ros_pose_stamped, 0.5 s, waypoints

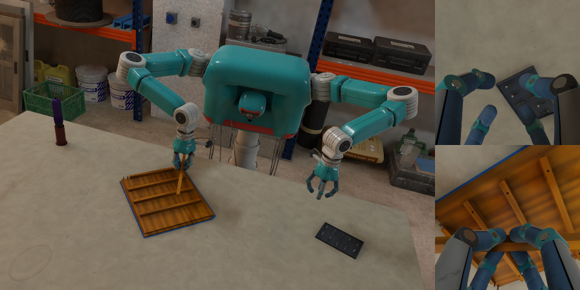R 431 -196 128, 0 0 -100, 82 -57 0, 12, tips 0 -12 122, 12 0 123, 0 13 123, -14 0 123. L 433 303 147, 0 0 -100, -99 14 0, 38, tips 0 25 123, 26 0 123, 0 -26 123, -26 0 123. Base. Camera 1486 69 915, -84 -12 -53, -21 97 12
right_pose: {position: {x: 0.4315, y: -0.1956, z: 0.1280}, orientation: {x: 0.886, y: 0.464, z: -0.001, w: 0.000}}
right_gripper: {position: 0.0115}
right_thumb: {thumb_x: 0.0000, thumb_y: -0.0115, thumb_z: 0.1223}
right_index: {index_x: 0.0123, index_y: 0.0000, index_z: 0.1226}
right_middle: {middle_x: 0.0000, middle_y: 0.0134, middle_z: 0.1228}
right_ring: {ring_x: -0.0140, ring_y: 0.0000, ring_z: 0.1225}
left_pose: {position: {x: 0.4330, y: 0.3029, z: 0.1472}, orientation: {x: 0.656, y: -0.755, z: -0.001, w: 0.000}}
left_gripper: {position: 0.0376}
left_thumb: {thumb_x: 0.0000, thumb_y: 0.0254, thumb_z: 0.1231}
left_index: {index_x: 0.0257, index_y: 0.0000, index_z: 0.1229}
left_middle: {middle_x: 0.0000, middle_y: -0.0256, middle_z: 0.1228}
left_ring: {ring_x: -0.0258, ring_y: 0.0000, ring_z: 0.1233}
base: {forward: 0.0000, left: 0.0000, turn_left: 0.000}

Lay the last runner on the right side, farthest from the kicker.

right_pose: {position: {x: 0.5026, y: -0.1583, z: 0.0992}, orientation: {x: 0.978, y: 0.211, z: 0.000, w: 0.002}}
right_gripper: {position: 0.0000}
right_thumb: {thumb_x: 0.0010, thumb_y: 0.0000, thumb_z: 0.1158}
right_index: {index_x: -0.0005, index_y: 0.0020, index_z: 0.1157}
right_middle: {middle_x: 0.0060, middle_y: -0.0025, middle_z: 0.1139}
right_ring: {ring_x: 0.0000, ring_y: 0.0060, ring_z: 0.1155}
left_pose: {position: {x: 0.4620, y: 0.3546, z: 0.1225}, orientation: {x: 0.846, y: -0.533, z: -0.002, w: -0.025}}
left_gripper: {position: 0.0377}
left_index: {index_x: 0.0257, index_y: 0.0000, index_z: 0.1227}
left_middle: {middle_x: 0.0000, middle_y: -0.0262, middle_z: 0.1229}
left_ring: {ring_x: -0.0267, ring_y: 0.0000, ring_z: 0.1232}
base: {forward: 0.0002, left: 0.0000, turn_left: 0.000}
